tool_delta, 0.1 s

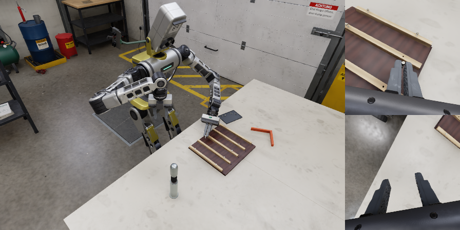R -58 703 851, 0 100 0, 100 0 -1, 44. L 211 952 973, -31 60 -74, -90 7 44, 6. Base. Camera 1011, 0 63 77, 100 0 0

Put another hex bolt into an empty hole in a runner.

R500500500 L501500502500500500494
